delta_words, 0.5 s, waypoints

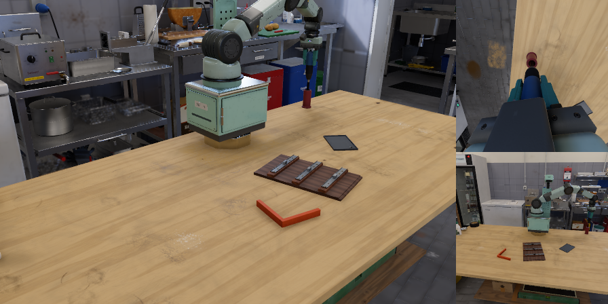R 398 422 2078, 1 100 0, 89 0 -45, 36. Camera 647, 0 40 92, 100 0 0

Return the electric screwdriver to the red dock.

R right 1 down 54 near 1 tipaway 0 close 36
